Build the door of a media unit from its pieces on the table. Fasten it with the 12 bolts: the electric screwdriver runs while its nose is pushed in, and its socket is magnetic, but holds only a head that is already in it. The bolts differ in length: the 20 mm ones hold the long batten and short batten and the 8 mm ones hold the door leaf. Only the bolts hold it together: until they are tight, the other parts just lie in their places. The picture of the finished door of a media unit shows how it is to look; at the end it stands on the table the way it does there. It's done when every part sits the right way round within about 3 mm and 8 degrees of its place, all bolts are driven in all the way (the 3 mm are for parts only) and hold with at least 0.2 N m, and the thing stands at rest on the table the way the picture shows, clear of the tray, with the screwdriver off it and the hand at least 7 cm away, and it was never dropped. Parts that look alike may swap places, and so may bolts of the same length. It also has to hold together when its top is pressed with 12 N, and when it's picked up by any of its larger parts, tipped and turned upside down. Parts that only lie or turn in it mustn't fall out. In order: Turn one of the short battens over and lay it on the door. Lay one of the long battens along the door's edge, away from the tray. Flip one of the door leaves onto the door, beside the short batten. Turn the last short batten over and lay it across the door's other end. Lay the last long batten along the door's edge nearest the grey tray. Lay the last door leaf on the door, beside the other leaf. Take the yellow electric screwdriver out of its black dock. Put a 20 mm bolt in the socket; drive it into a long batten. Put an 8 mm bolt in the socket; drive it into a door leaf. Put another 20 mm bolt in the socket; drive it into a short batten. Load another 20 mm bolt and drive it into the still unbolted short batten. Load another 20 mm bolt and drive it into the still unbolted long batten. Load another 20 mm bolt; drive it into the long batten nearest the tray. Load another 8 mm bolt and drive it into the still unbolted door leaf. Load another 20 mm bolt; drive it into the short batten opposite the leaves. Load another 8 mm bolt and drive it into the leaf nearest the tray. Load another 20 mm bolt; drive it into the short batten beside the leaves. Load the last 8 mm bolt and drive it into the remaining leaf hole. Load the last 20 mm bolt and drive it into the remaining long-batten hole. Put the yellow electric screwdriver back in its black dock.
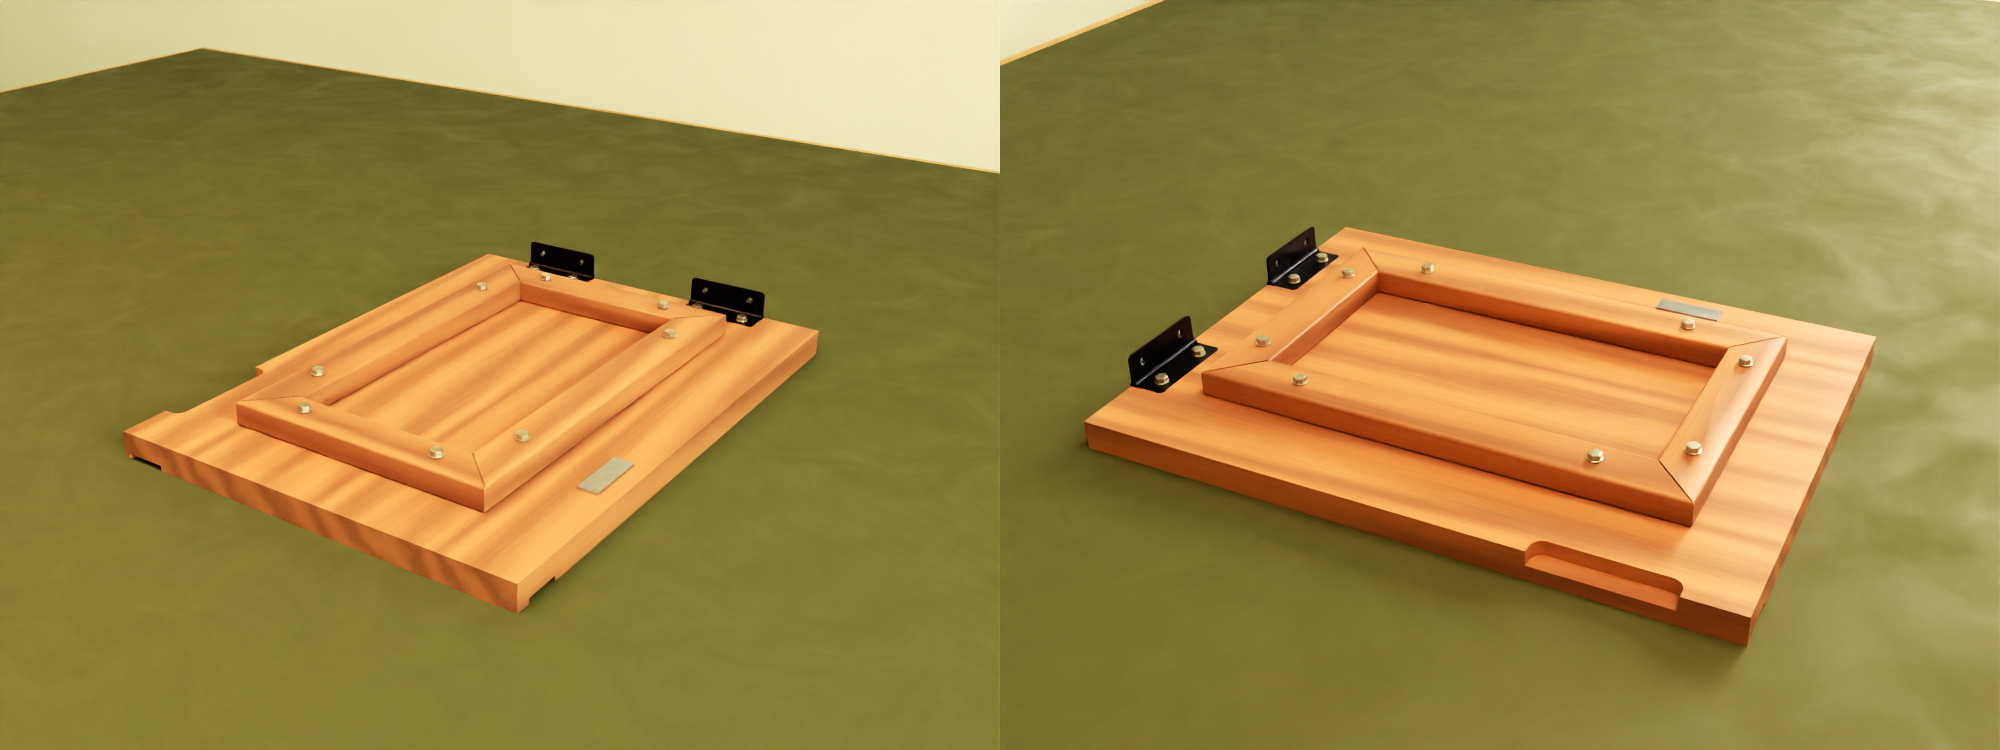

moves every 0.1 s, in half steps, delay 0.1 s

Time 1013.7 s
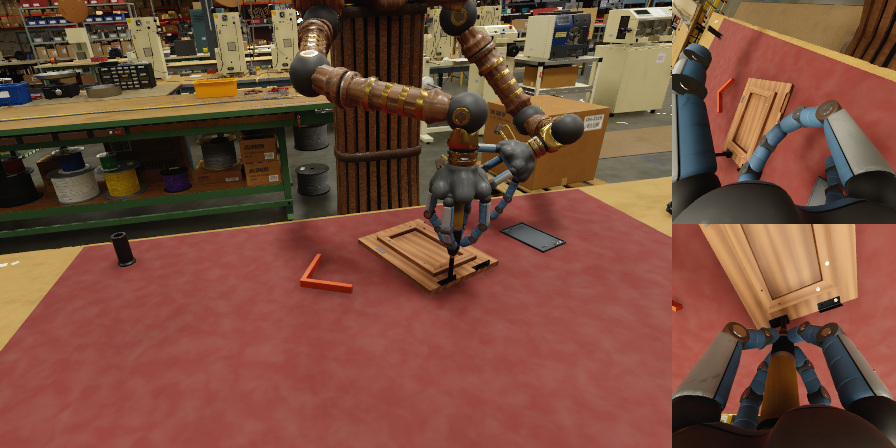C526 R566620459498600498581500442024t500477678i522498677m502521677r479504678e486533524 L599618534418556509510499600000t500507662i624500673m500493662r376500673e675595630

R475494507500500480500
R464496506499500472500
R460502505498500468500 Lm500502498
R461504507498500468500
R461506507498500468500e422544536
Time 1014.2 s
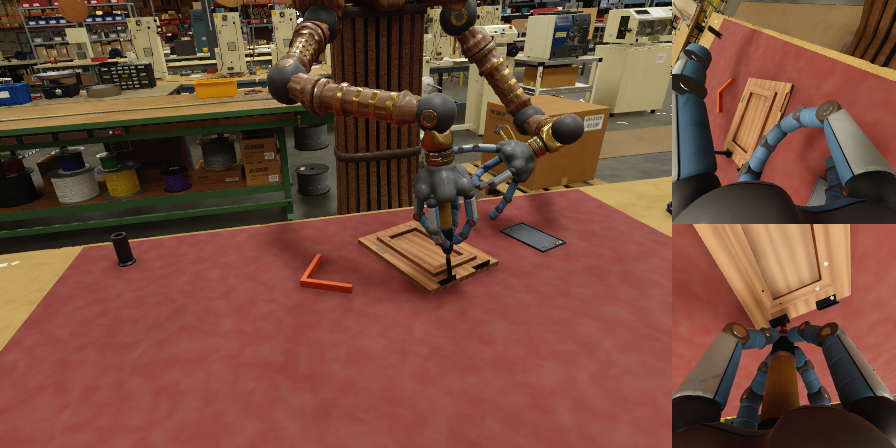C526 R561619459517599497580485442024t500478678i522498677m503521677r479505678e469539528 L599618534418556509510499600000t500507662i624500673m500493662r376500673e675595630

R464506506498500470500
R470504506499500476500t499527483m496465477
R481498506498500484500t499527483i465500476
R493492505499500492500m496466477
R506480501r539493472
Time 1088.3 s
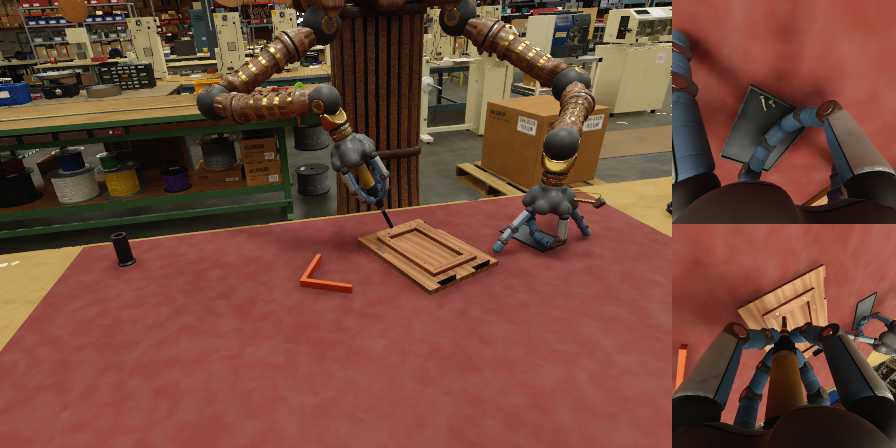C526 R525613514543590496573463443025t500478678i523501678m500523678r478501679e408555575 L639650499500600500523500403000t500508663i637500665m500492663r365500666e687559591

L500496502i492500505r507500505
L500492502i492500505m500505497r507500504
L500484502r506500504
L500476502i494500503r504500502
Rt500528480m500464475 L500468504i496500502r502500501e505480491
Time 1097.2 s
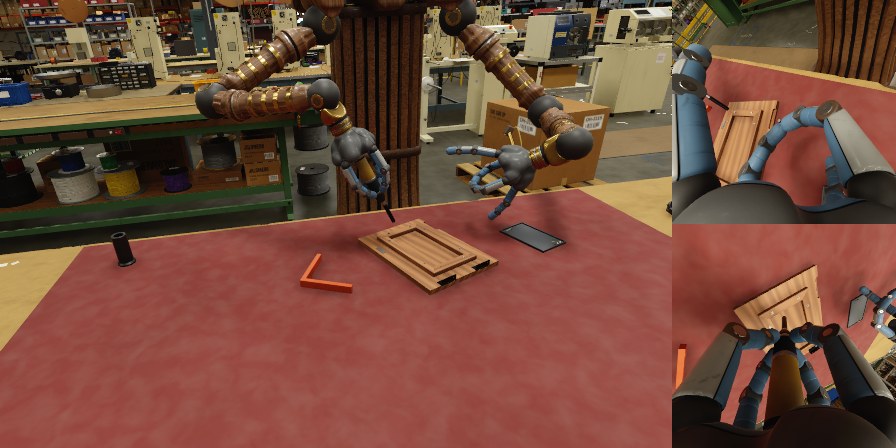C526 R526608516545589496571461441025t500479678i523501678m500523678r478501679e407554576 L598618534427551545540478589000t500508663i624500673m500492663r377500673e677581604

R544448561507514471500 L502498502508512499500e502458451
R549450571508516469500 L500498502504506500500
R555454570508514469500
R562464559507512471500
R572474542507508477500r535502477
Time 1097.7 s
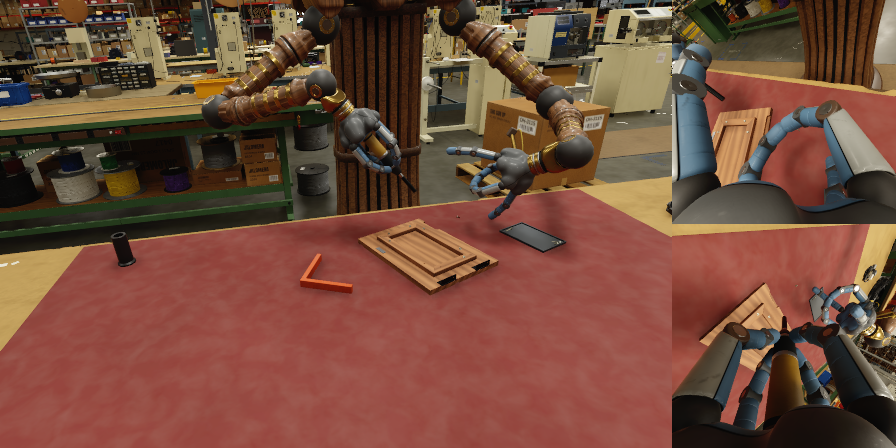C526 R539595532566575494551450430025t500479678i523501678m500523678r478501679e407567590 L598618535432548556548472583000t500507662i624500673m500493662r377500673e678573595

R580482527506506485500i465502476
R582490514503502492500
R579496505
R566498500e546512446
R552496498 L500498504
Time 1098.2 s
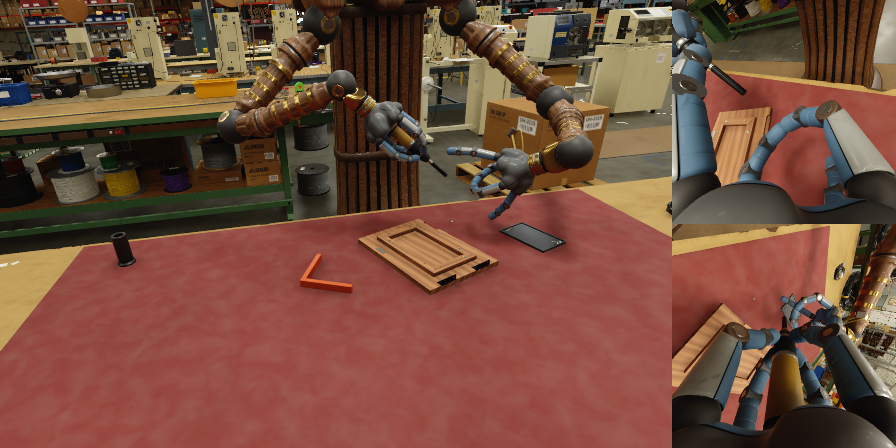C526 R562591538574567494541447426025t500479678i523501678m500523678r478502679e421578582 L598618534432548556548472583000t500507662i624500673m500493662r377500673e678573595

R536496498
R524496499
R512496501
hold
hold
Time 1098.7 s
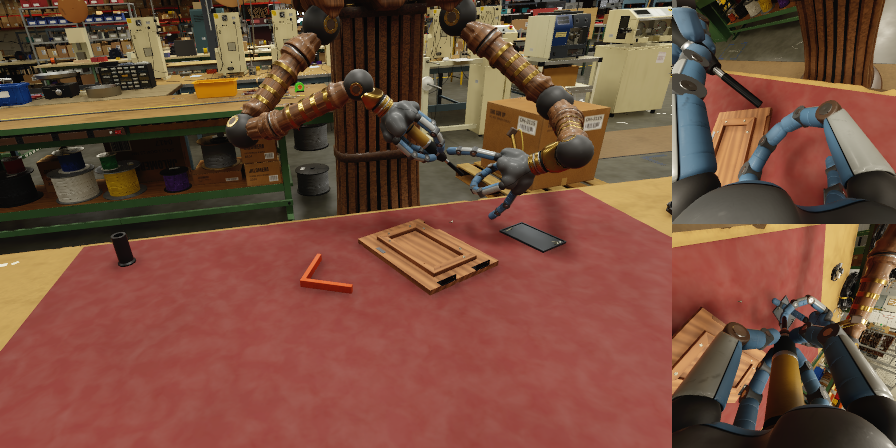C526 R570591537574567494541447426025t500479678i523501678m500523678r478502679e426579577 L598618535432548556548472583000t500507662i624500673m500493662r377500673e678573595

hold
hold
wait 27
R496498502 L500498502
R486498502 L506496503e507488493
R474496503 L512496503e515476490
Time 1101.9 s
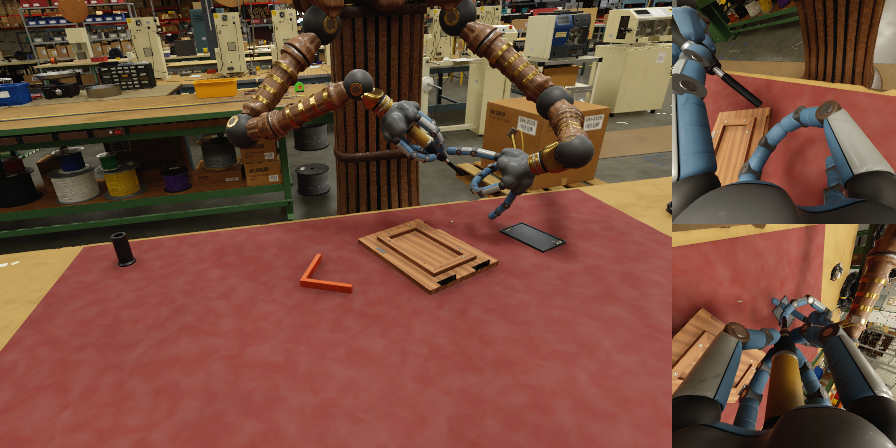C526 R569591537574566493541447426025t500479678i523501678m500523678r478502679e426579578 L598618535432548555548472583000t500507662i624500673m500493662r377500673e678573595

R458496505 L520494502e517472490
R448496502500500504500 L526492501
R444496491499498510500 L528492499
R452496474498496518500 L524494499
R468496453498492531500 L520494500
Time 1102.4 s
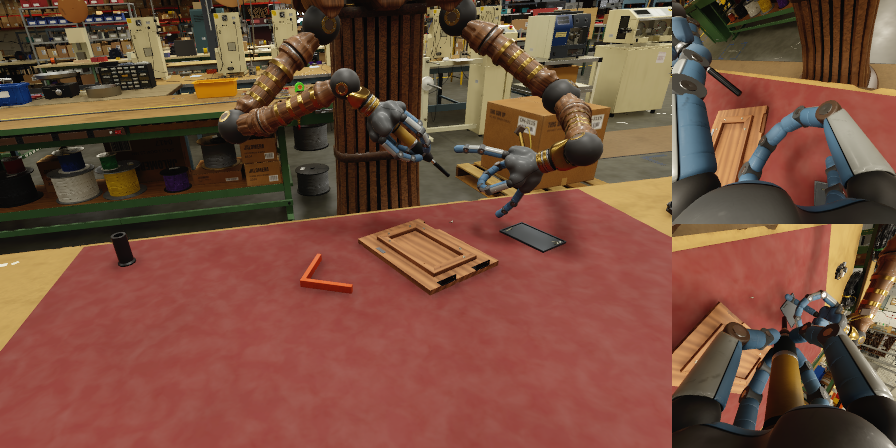C526 R558591536573569493543448426025t500479678i523501678m500523678r478502679e418575583 L604616535432548555548472583000t500507662i624500673m500493662r377500673e683569595

R486496437497490539500e523404374 L512496501
R504496429497490543500m499463474 L506498501
R513494426497490545500
R517492421498488547500e587390371
R518492413496486549500
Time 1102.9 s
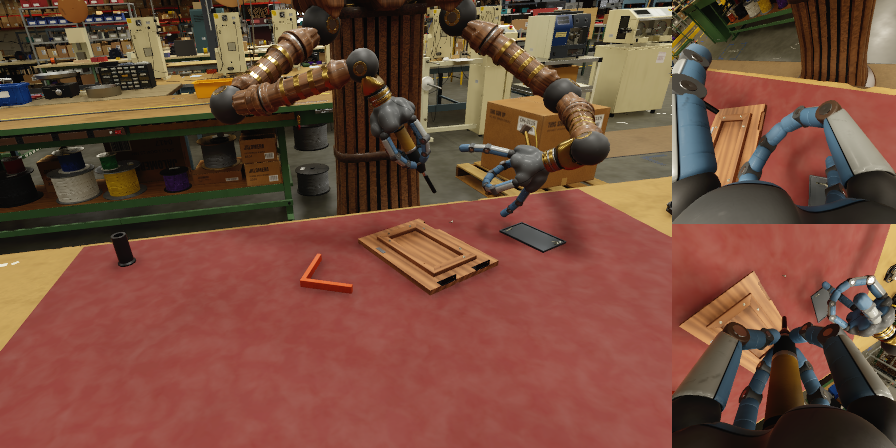C526 R554591519546589497564465432025t500479677i523501678m500523678r478502679e426552554 L607616534432548556548472583000t500507662i624500673m500493662r377500673e683568595

R516492415498486547500
R513492426499488542500e607414421
R509494440498490534500
R505494457499494524500
R499496476498496514500
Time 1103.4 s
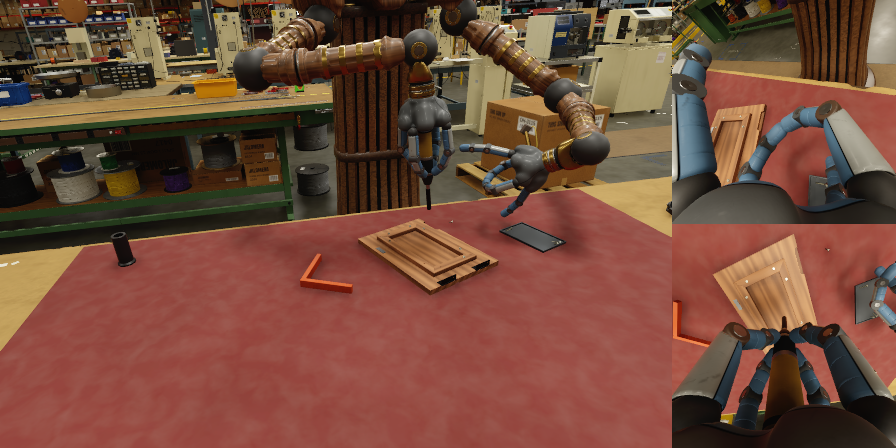C526 R557591497505600500581496442025t500479677i523501678m500523678r478502679e455526529 L607616534432548556548472583000t500507662i624500673m500493662r377500673e684568595

R497496492
hold
hold
hold
hold
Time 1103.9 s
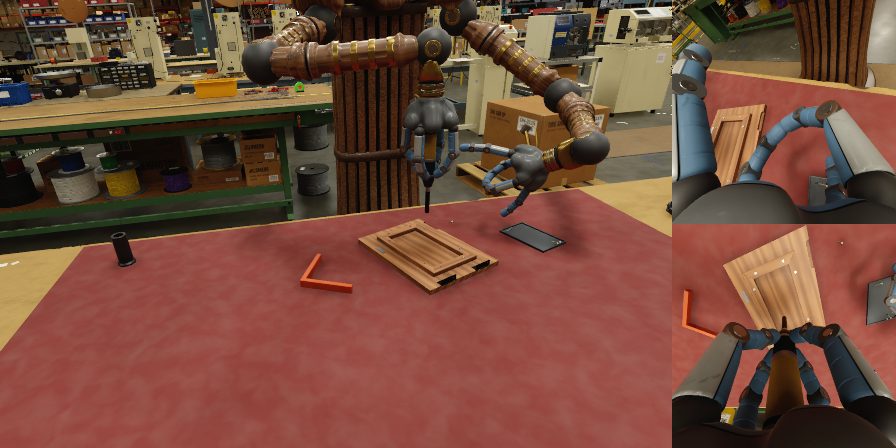C526 R557591495501600499582499443025t500479677i523501678m500523678r478502679e457525528 L607616534432548555548472583000t500507662i624500673m500493662r377500673e684568595

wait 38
Rt499527482
Rt499527482
Rt499527482
Rt499527482
Rt499527482
Rt499527482
Rt499527482
Rt499527482
Rt499527482
Rt499527482
Rt499527482
Rt499527482
Rt499527482
Rt499527482
Rt499527482
Rt499527482
Rt499527482
Rt499527482
Rt499527482
Rt499527482
Rt499527482
Rt499527482
Rt499527482
Rt499527482
Rt499527482
Rt499527482
Rt499527482
Rt499527482i465501477
Rt499527482
Rt499527482
Rt499527482
Rt499527482
Rt499527482
Rt499527482
Rt499527482
Rt499527482
Rt499527482
Rt499527482
Rt499527482
Rt499527482
Rt499527482
Rt499527482
Rt499527482
Rt499527482
Rt499527482
Rt499527482
Rt499527482 L496500502494504501500t500499498i505500498m500501498r495500497
Rt499527482i466501477 L494502503484510504500t500503500i513500492m500497500r487500492
Rt499527482 L490504503473518509500t500506501i516500489m500494501r484500489
Rt499527482 L489506505463524514500i515500489r482500487e498502496
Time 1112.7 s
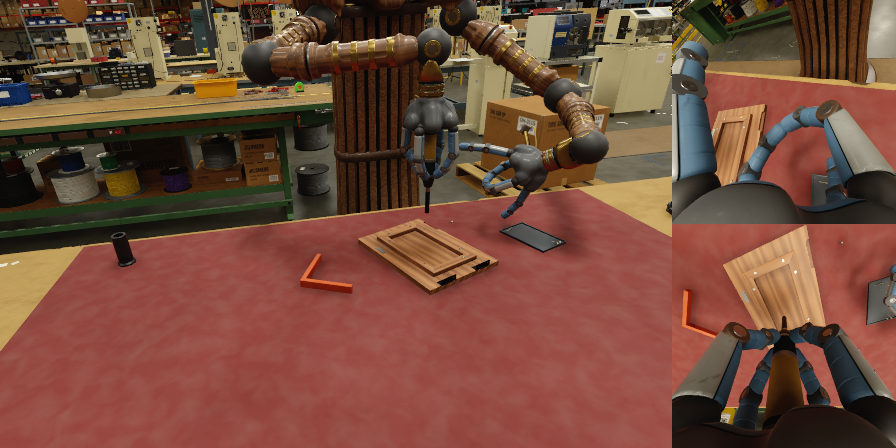C526 R557591495501600499582499443025t500479677i523501678m500523678r478502679e457525528 L607616534434551555553480582000t500509662i632500668m500492662r369500668e683568595

Rt499527482 L485510508454532518500i511500491
Rt499527482 L485510508448538518500t500501500r494500495
R498496502t499527482 L483510508446544519500r498500498
Rt499527482m499463473r535501476 L483510508446546519500e498504500
Rt499527482 L483510506448546518500
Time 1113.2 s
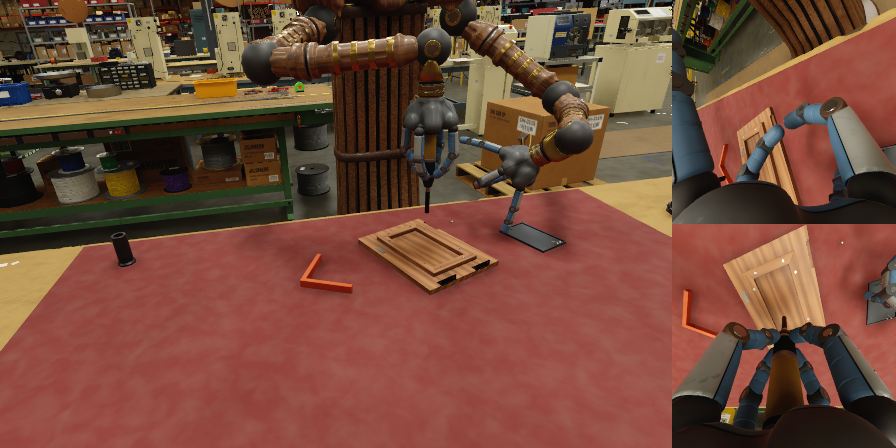C526 R557591495501600499582499443025t500479677i523501678m500523678r478502679e457525528 L603620536442565550578526557006t500513663i645500658m500487663r354500658e683571598

Rt499527482 L485510506448548516500
Rt499527482 L485510506450550516500e500500500
Rt499527482 L483512508451552514500
Rt499527482 L483512506453554512500
Rt499527482 L483512508455556511500
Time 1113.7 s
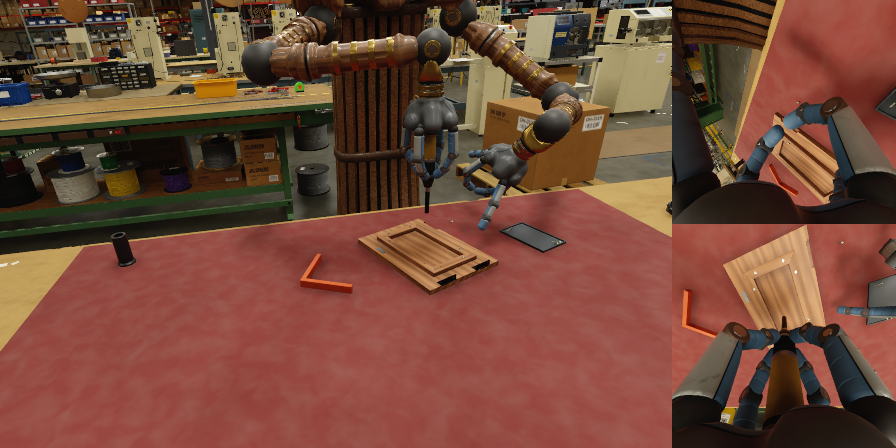C526 R557591495501600499582499443025t500479677i523501678m500523678r478502679e457525528 L599624536453578541585553496006t500513663i645500658m500487663r354500657e684572599

Rt499527482 L483510508457556509500e501492494
Rt499527482 L485510508459558509500
Rt499527482 L485510508461560507500
Rt499527482 L483512506463560507500
Rt499527482 L483512506464562504500e500482482
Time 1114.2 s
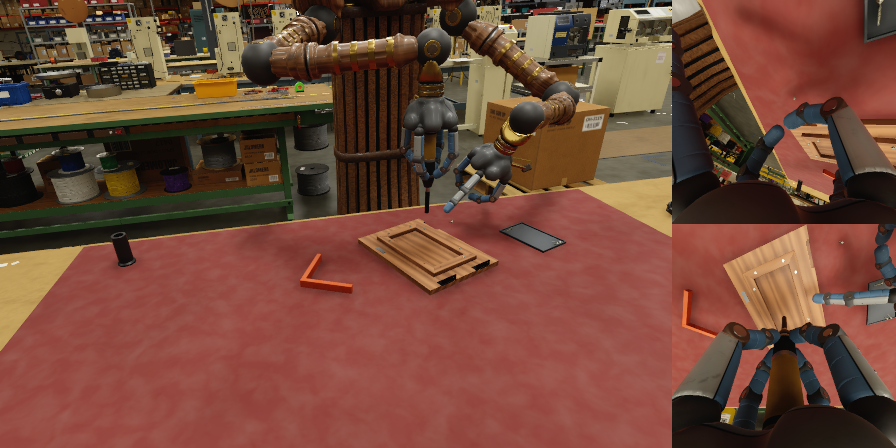C526 R557591495501600499582499443025t500479677i523501678m500523678r478502679e457525528 L596628537464588531564547439006t500513663i645500658m500487663r354500657e684570598

Rt499527482 L483512506466564502500
Rt499527482 L483510506468564500500
Rt499527482 L483508506470564500500
Rt499527482 L483508508471566497500
Rt499527482 L483508508473568495500
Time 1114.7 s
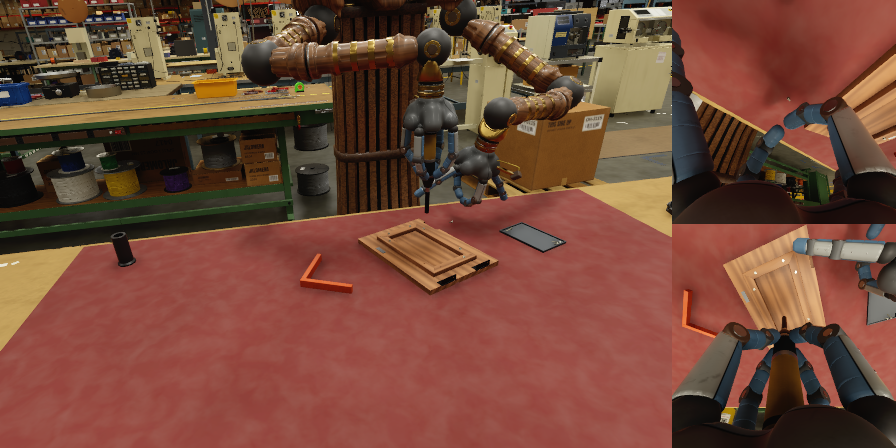C526 R557591495501600499582499443025t500479677i523501678m500523678r478502679e457525528 L592631538478596520512523403006t500513663i645500658m500487663r354500657e685566594

Rt499527482 L483510508477568495500
Rt499527482 L485512508479568492500e493466463
Rt499527482 L485516508479566492500
Rt499527482 L485518508481562492500
Rt499527482 L487520508487550492500
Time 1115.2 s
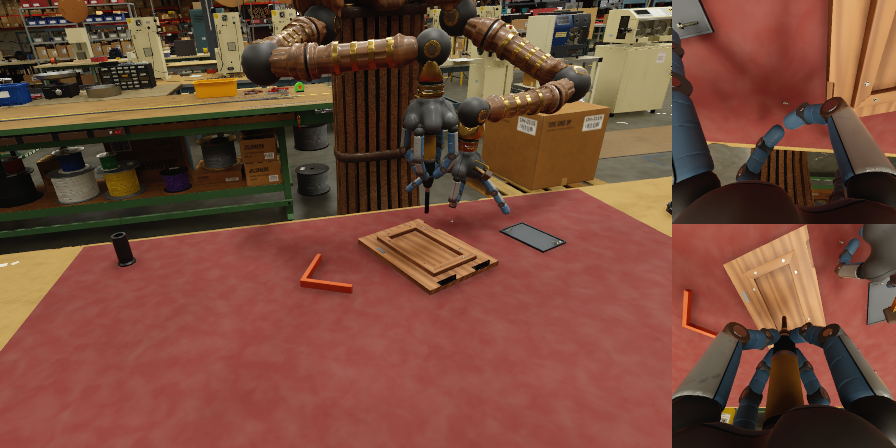C526 R557591495501600499582499443025t500479677i523501678m500523678r478502679e457525528 L588635539493599507450503413006t500513663i645500658m500487663r354500657e683557585

Rt499527482 L489522505491538493500
Rt499527482 L494518503494524497500
Rt499527482i466500477 L498514502496512498500
Rt499527482
Rt499527482 L500502502500500500500
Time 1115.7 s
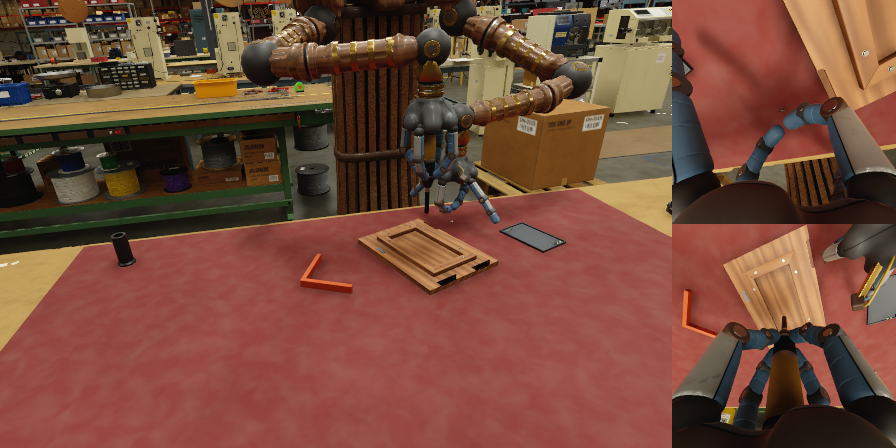C526 R557591495501600499582499443025t500479677i523501678m500523678r478502679e457525528 L586641540500600500425500434006t500513663i645500658m500487663r354500657e680554580

Rt499527482m499462473
Rt499527482
Rt499527482
Rt499527482
Rt499527482
Rt499527482
Rt499527482i466501477
Rt499527482
Rt499527482
Rt499527482m499463473
Rt499527482
Rt499527482
Rt499527482
Rt499527482 L500500502500498500500
Rt499527482 L500506502500492500500
Rt499527482 L500514502500482500500
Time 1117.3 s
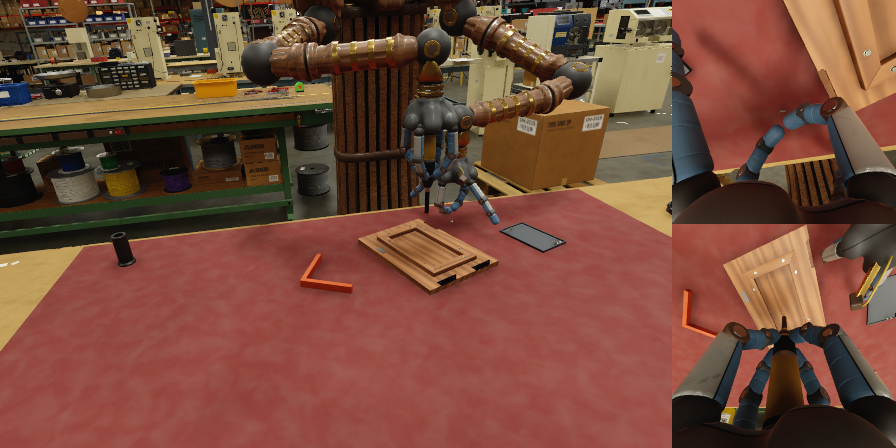C526 R557591495501600499582499443025t500479677i523501678m500523678r478502679e457525528 L586641540500600501426500433006t500513663i645500658m500487663r354500657e680554580

Rt499527482 L500520504500470500500
Rt499527482 L500524504500466500500
Rt499527482 L498528502498466500500
Rt499527482 L500526502498472498500
Rt499527482 L500520504500482498500
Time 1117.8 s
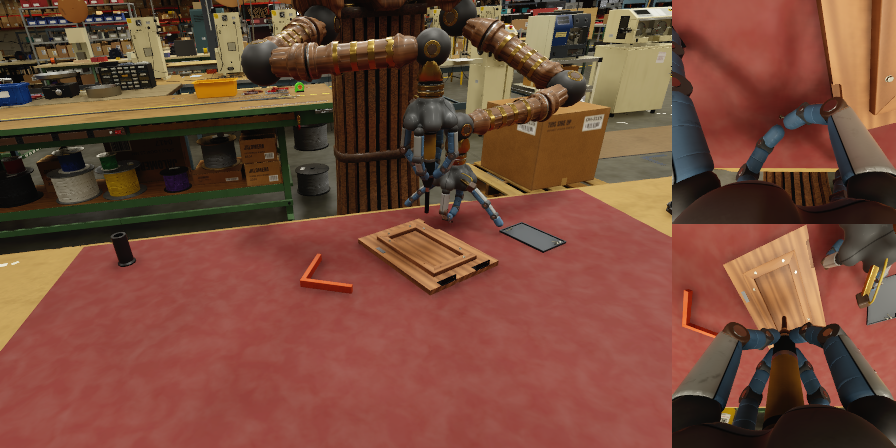C526 R557591495501600499582499443025t500479677i523501678m500523678r478502679e457525528 L586647540500600500445500416006t500513663i645500658m500487663r354500657e679561584

Rt499527482 L500512502500492500500
Rt499527482 L500506500
Rt499527482 L500502500
Rt499527482
Rt499527482 Li500500501
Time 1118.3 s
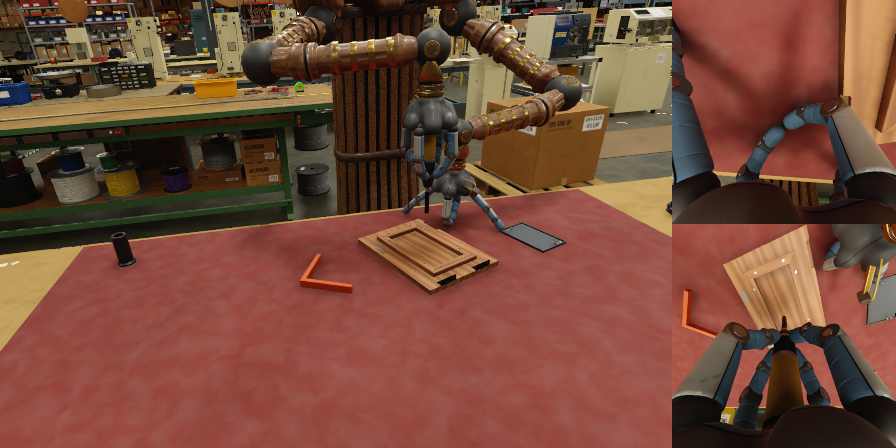C526 R557591495501600499582499443025t500479677i523501678m500523678r478502679e457525528 L586651540500600500453500412006t500513663i646500658m500487663r354500657e678564585

Rt499527482
Rt499527482
Rt499527482 Li500501500
Rt499527482 Lt500498500m500502500
Rt499527482 Lt500495500i500500499m500505500
Rt499527482 Lt500495500
Rt499527482 Lt500495500m500505500
Rt499527482 Lt500499499i500500501m500502499r502500502
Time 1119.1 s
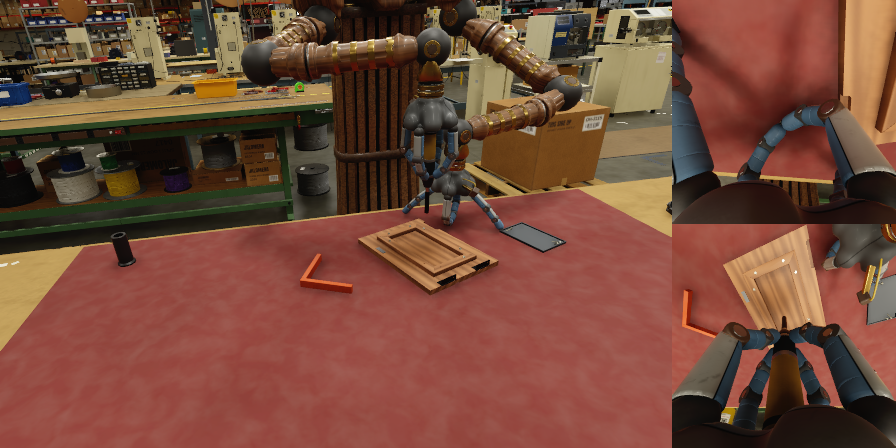C526 R557591495501600499582499443025t500479677i523501678m500523678r478502679e457525528 L586651540500600500453500412000t500509663i645500658m500491663r354500657e678564585

Rt499527482 Lr503500503
Rt499527482 Li497500503m500501498r504500503
Rt499527482m500462473 Lt500499500m500501499r504500503
Rt499527482 Lr503500503
Rt499527482 Li496500503
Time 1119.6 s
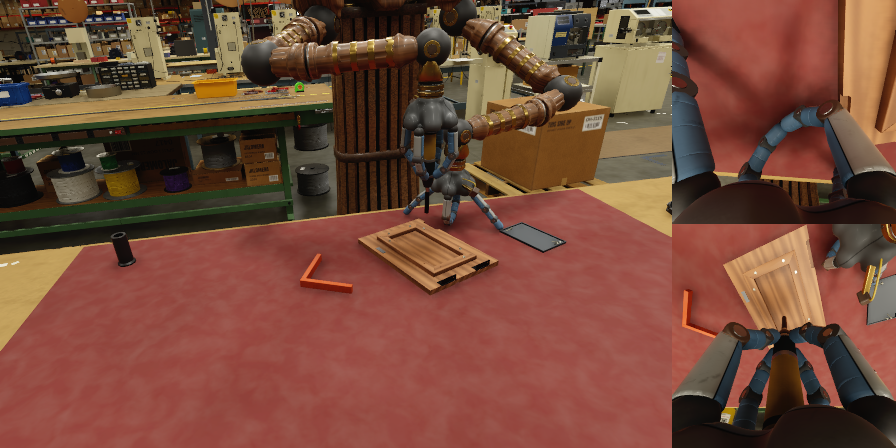C526 R557591495501600499582499443025t500479677i523501678m500523678r479502679e457525528 L586651540500600500453500412000t500508662i643500660m500492662r359500661e678564585

Rt499527482
Rt499527482 Lt500498499i496500503m500503498r502500502
Rt499527482 Lt500498498i494500505m500504497r503500502
Rt499527482 Li493500505r504500503
Rt499527482 Li492500506r504500503
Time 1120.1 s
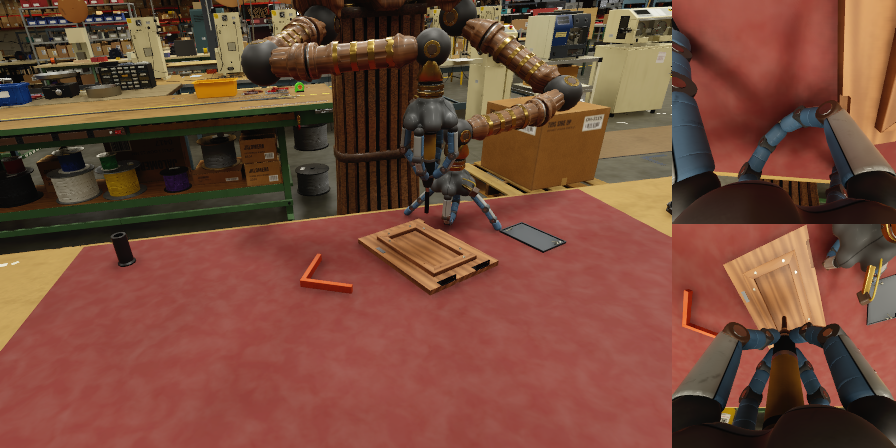C526 R557591495501600499582499443025t500479677i523501678m500523678r479502679e457525528 L586651540500600500453500412000t500507662i640500663m500492662r360500663e678564585

Rt499527482 Li492500506r507500505
Rt499527482 L498496504i492500506
Rt499527482 L498490504r507500505
Rt499527482r535500476 L500482502i492500505r506500504
Rt499527482 L500474502i495500503r505500503
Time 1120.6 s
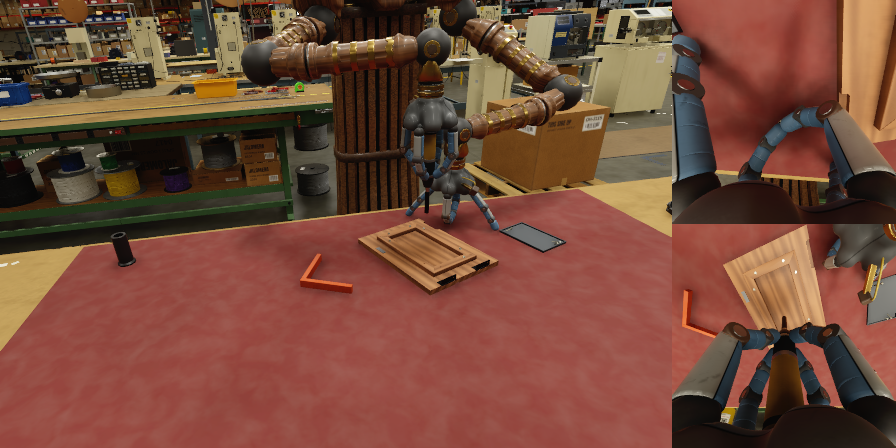C526 R557591495501600499582499443025t500479677i523501678m500523678r479502679e457525528 L586650540500600500452500412000t500507662i632500668m500492662r367500668e678564585

Rt499527482m499462473 L500468502i496500503
Rt499527482 L500466502i495500502r503500502
Rt499527481 L500472502i497500501r503500502
Rt499527481 L500482502i499500500
Rt499527482 Li499500500
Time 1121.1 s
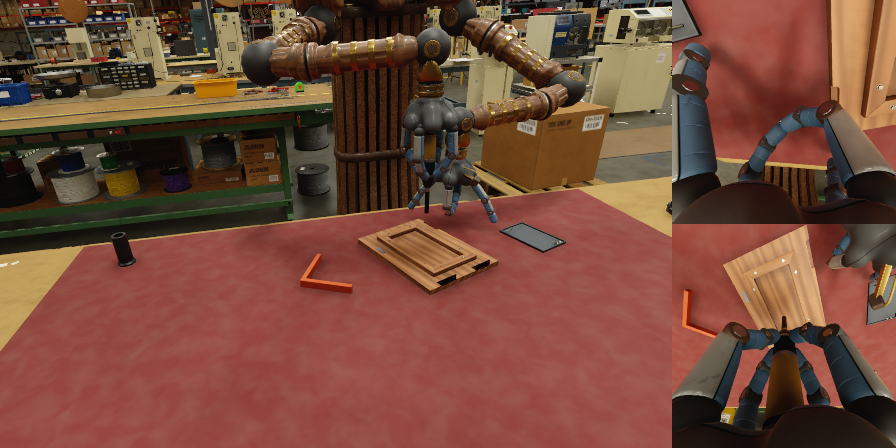C526 R557591495501600499582499443025t500479677i523501678m500523678r478502679e457525528 L586642540500600500453500412000t500507662i624500673m500492662r373500672e680561584

Rt499527482 Li499500501
Rt499527482
Rt499527482
Rt499527482
Rt499527482
Rt498527482
Rt498527482r535501476
Rt498527482
Rt498527482
Rt498527482
Rt498527482
Rt498527482
Rt498527482
Rt498527482 Lm500504498
Rt498527482
Rt498527482
Rt498527482 Lt500497498
Rt498527482
Rt498527482
Rt498527482i466500478 L500492502
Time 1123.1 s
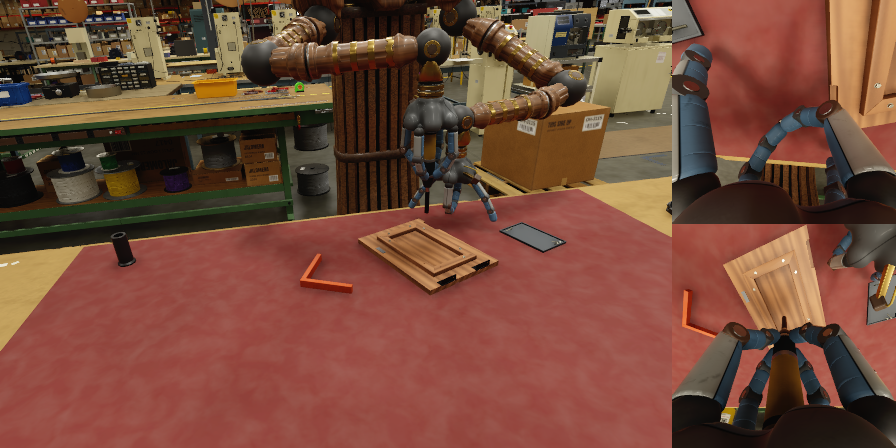C526 R557591495501600499582499443025t500479677i523501678m500523678r478502679e457525528 L586641540500600500452500412000t500508663i624500673m500493663r374500673e680560584

Rt498527482 L500484504
Rt498527482 L500470502500494500500
Rt498527482 L500458498500488502500
Rt498527482 L502446498505478505500
Rt498527482 L506440501507464509500
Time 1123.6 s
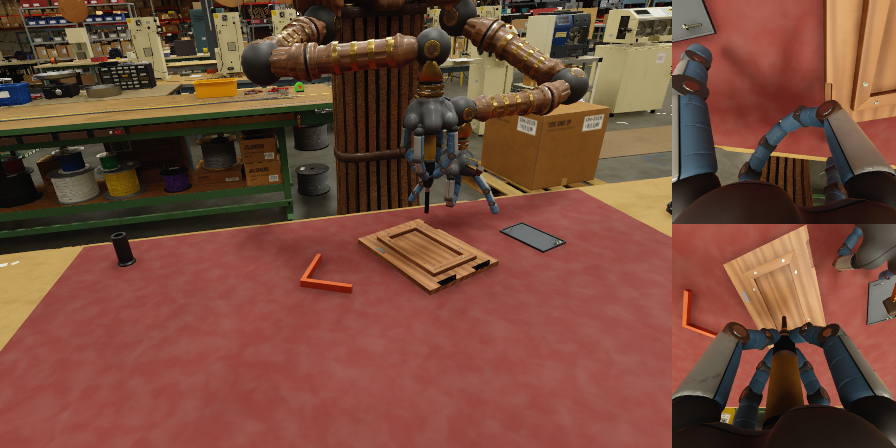C526 R557591495501600499582499443025t500479677i523501678m500523678r478502679e457525528 L586634540499600501458500409000t500508663i624500673m500493663r374500673e681559584

Rt498527482 L508444501509450511500
Rt498527482 L510454499514440512500
Rt498527482 L508468497518434514500
Rt498527482 L509482495520430514500
Rt498527482 L510492497522432511500
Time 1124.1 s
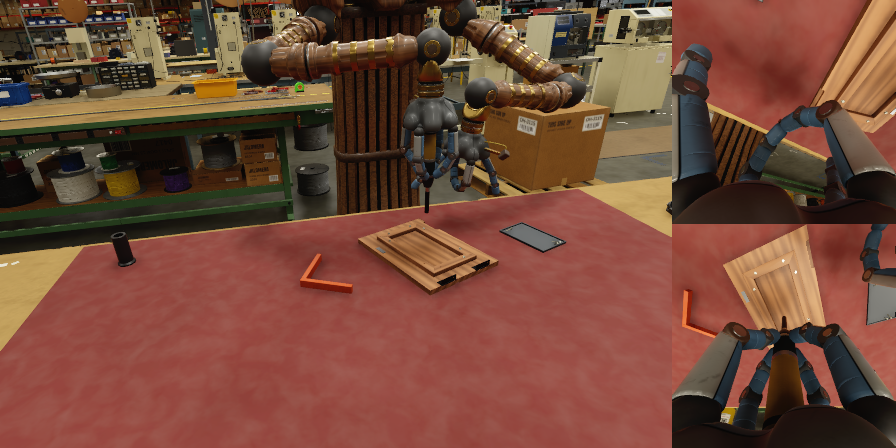C526 R557591495501600499582499443025t500479677i523501678m500523678r478502679e457525528 L588622539484598508509510401000t500508663i624500673m500493663r374500673e684563591

Rt498527482 L510498497524432511500
Rt498527482 L510500499525434509500
Rt498527482 L510502497527434509500
Rt498527482 L510500497529436509500
Rt498527482 L510500497531436506500
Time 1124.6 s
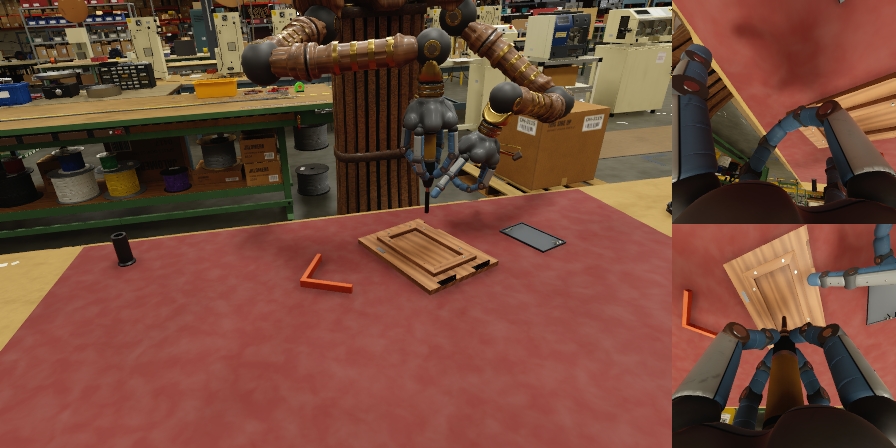C526 R557591495501600499582499443025t500479677i523501678m500523678r478502679e457525528 L591621538465592517568537436000t500508663i624500673m500493663r374500673e682577604

Rt498527482 L512500497535438504500e488524520
Rt498527482 L510502499537440506500
Rt498527482 L510500497539440503500
Rt498527482 L510500499541442503500
Rt498527482 L510500497543444503500e491514509
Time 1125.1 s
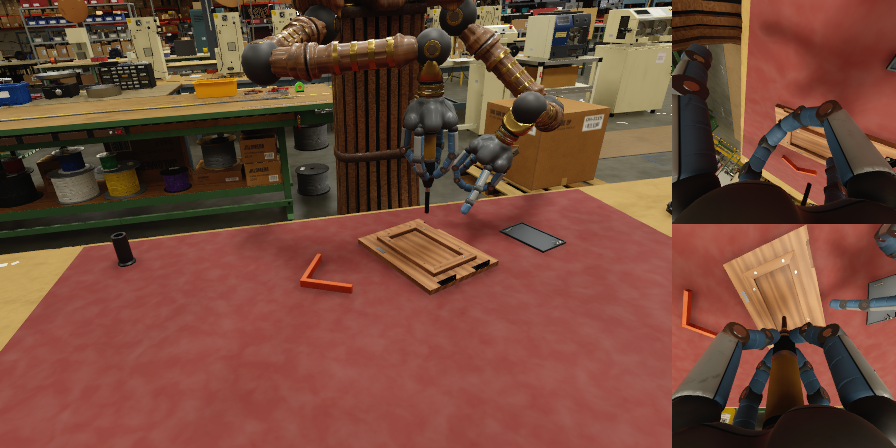C526 R557591495501600499582499443025t500479677i523501678m500523678r478502679e457525528 L593621537451584523586551493000t500508663i624500673m500493663r374500673e679583609

Rt498527482 L510500497544444501500
Rt498527482 L510496497546446500500
Rt498527482 L510496499548448500500
Rt498527482 L510494497550450500500
Rt498527482m499462472 L508494499552452498500e494504499
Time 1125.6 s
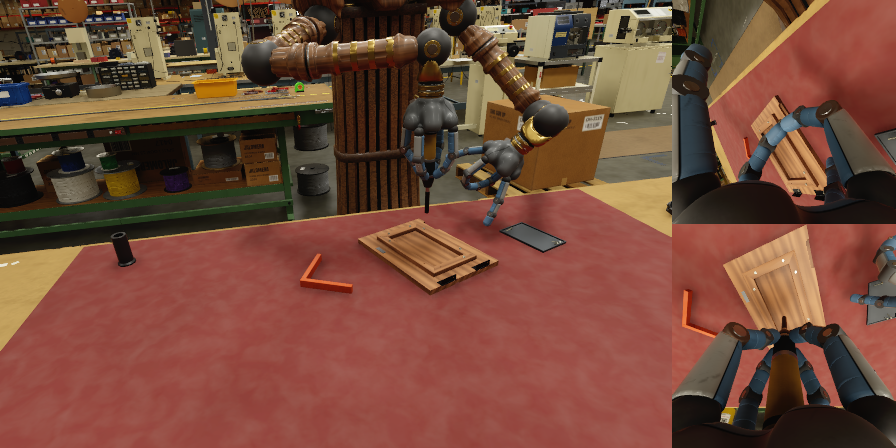C526 R557591495501600499582499443025t500479677i523501678m500523678r478502679e457525528 L595621536437572528572540557000t500508663i624500673m500493663r374500673e676587612

Rt498527482 L508492499554454497500
Rt498527482r535500476 L510492497554456497500
Rt498527482 L508492497550460498500
Rt498527482 L506492499544466499500m501503498e500500498
Rt498527482 L504494502534476498500
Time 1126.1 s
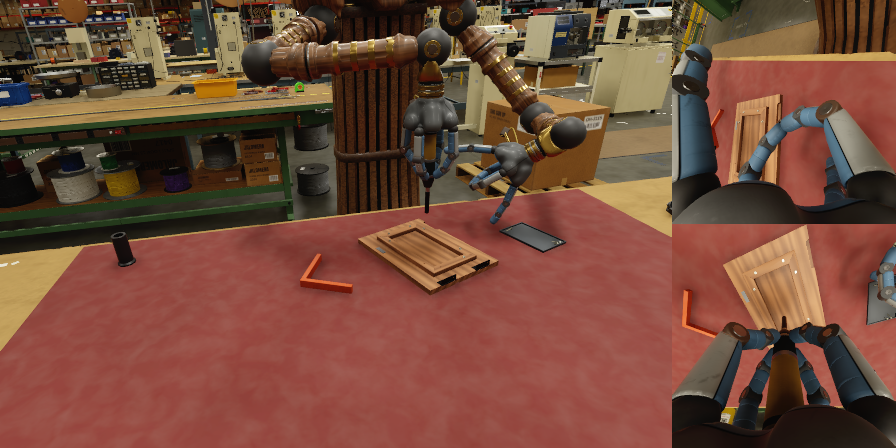C526 R557591495501600499582499443025t500479677i523501678m500523678r478502679e457525528 L598618535425558532540500592000t500508663i624500673m500493663r374500673e674589613

Rt498527482 L504496500524484499500
Rt498527482 L500498500512490501500
Rt498527482 L498498502504496500500
Rt498527482
Rt498527482
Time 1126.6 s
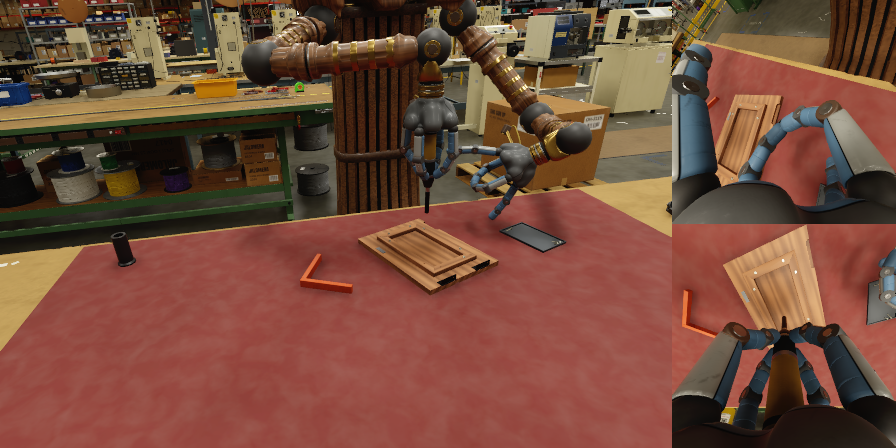C526 R557591495501600499582499443025t500479677i523501678m500523678r478502679e457525528 L598618535422554533529485594000t500508663i624500673m500493663r374500673e675590614

Rt498527482
Rt498527482
Rt498527482
Rt498527482
Rt498527482
Rt498527482
Rt498527482
Rt498527482
Rt498527482
Rt498527482
Rt498527482
Rt498527482
Rt498527482
Rt498527482r536500476
Rt498527482
Rt498527482
Rt498527482 Lm500503498
Rt498527483
Rt498527483
Rt498527482
Rt498527483
Rt498527482m500461471
Rt498527482
Rt498527482
R495496511500502496500t498527482m499462472
R491496523501504490500t498527482e467512514
R481496545499506478500t498527482
R473496564498510466500t498527482m499461471
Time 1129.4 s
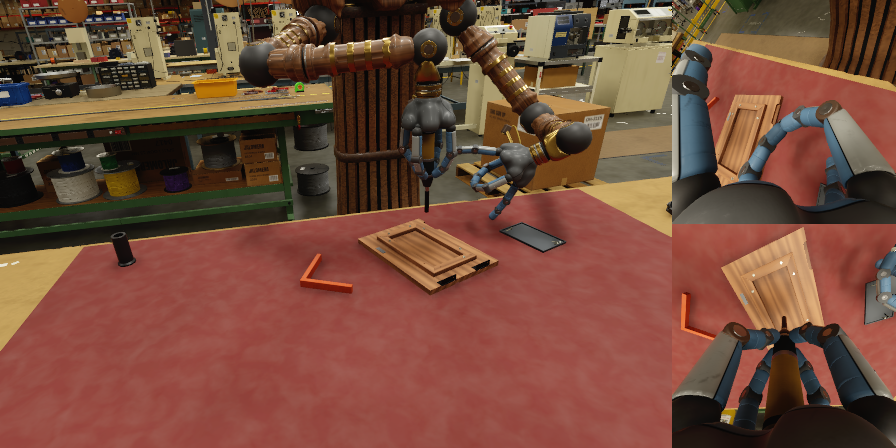C526 R556591498507600499580494441025t500479678i523501678m500523678r479502679e449528531 L598618535422554533529485594000t500508663i624500673m500493663r374500673e675589614

R469498576499512460500t498527483e390578576
R468498582501512456500t498527482
R470500582503512455500t498527482m499462472
R473498578503512457500t498527482e414594619
R474500572503510461500t498527482m499461471
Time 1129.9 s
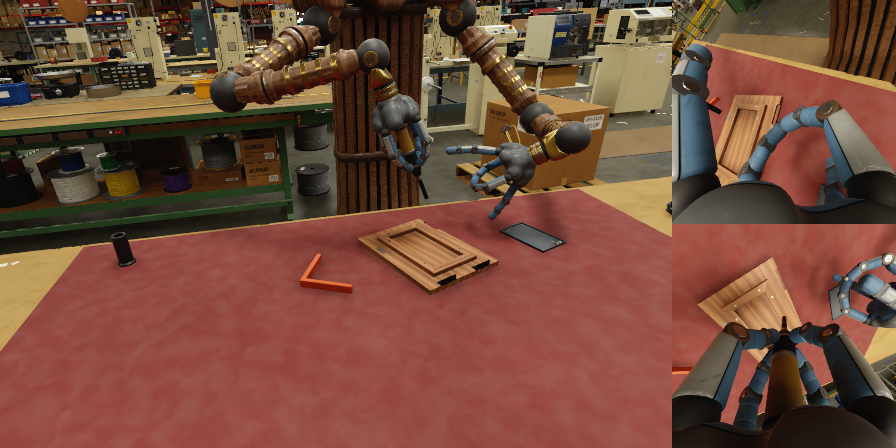C526 R550591516540592496567468433025t500479678i523501678m500522678r479502679e425547552 L598617535422554533529485594000t500508663i624500673m500493663r374500673e675590614

R478502571506508463500t498527482
R491502572506508463500t498527482
R508502566504508465500t498527482
R534498546503506473500t498527482
R556496528504502481500t498527482e528540517
